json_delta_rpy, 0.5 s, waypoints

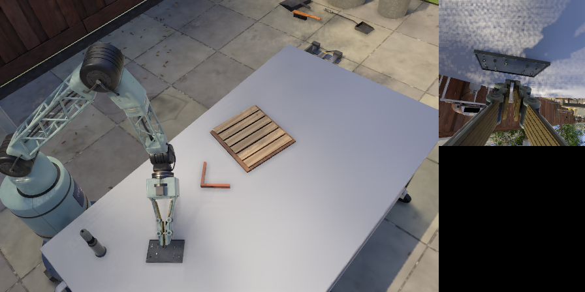R 494 -479 62, -28 -84 -47, 95 -32 0, 6. Base. Camera 623 -1182 1404, 13 61 -78, 94 -33 -10

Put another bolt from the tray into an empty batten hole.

{"arm": {"position": {"x": 151.3, "y": 108.5, "z": 10.5}, "rotation": {"roll": 18.0, "pitch": -5.7, "yaw": -0.9}, "grip": 0.00}, "base": {"forward": 0.1, "left": 0.0, "turn_left": 0.0}}
